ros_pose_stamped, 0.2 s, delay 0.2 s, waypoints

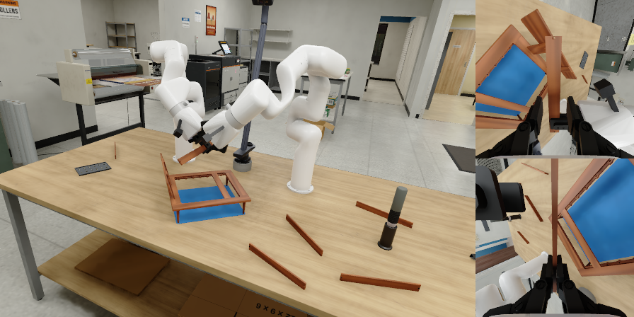R 380 -11 255, 0 71 -71, 0 -71 -71, 4. L 468 43 289, 0 -71 -70, 0 -70 71, 36. Camera 1315 540 646, -85 -37 -38, -42 91 5
right_pose: {position: {x: 0.3803, y: -0.0110, z: 0.2554}, orientation: {x: -0.924, y: 0.001, z: 0.002, w: 0.382}}
right_gripper: {position: 0.0045}
left_pose: {position: {x: 0.4684, y: 0.0434, z: 0.2891}, orientation: {x: 0.923, y: 0.001, z: 0.002, w: 0.385}}
left_gripper: {position: 0.0364}

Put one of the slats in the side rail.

right_pose: {position: {x: 0.3803, y: -0.0110, z: 0.2555}, orientation: {x: -0.924, y: 0.001, z: 0.002, w: 0.382}}
right_gripper: {position: 0.0000}
left_pose: {position: {x: 0.4680, y: 0.0273, z: 0.2719}, orientation: {x: 0.924, y: -0.002, z: -0.002, w: 0.382}}
